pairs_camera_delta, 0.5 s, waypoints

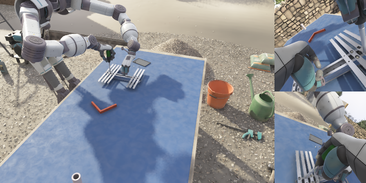R -235 -268 1728, 16 72 67, 78 -51 36, 21, tips 22 36 153, 33 76 155, 9 77 154. L -96 -139 1747, -6 87 48, 29 -45 84, 0, tips 24 -44 133, 27 -72 136, 9 -54 93. Base. Camera 968, 2 -81 -59

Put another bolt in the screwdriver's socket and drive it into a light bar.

R: position x=+0 y=+6 z=+6 rotation rx=+0.1 ry=+0.1 rz=+0.0 grip=-15 thumb thumb_x=+3 thumb_y=+27 thumb_z=-9 index index_x=-2 index_y=-14 index_z=-5 middle middle_x=-1 middle_y=-11 middle_z=-5 | L: position x=+0 y=+0 z=+0 thumb thumb_x=+0 thumb_y=+0 thumb_z=+0 index index_x=+0 index_y=+0 index_z=+0 middle middle_x=+0 middle_y=+0 middle_z=+0 | base forward=+0 left=+0 turn_left=+0.0
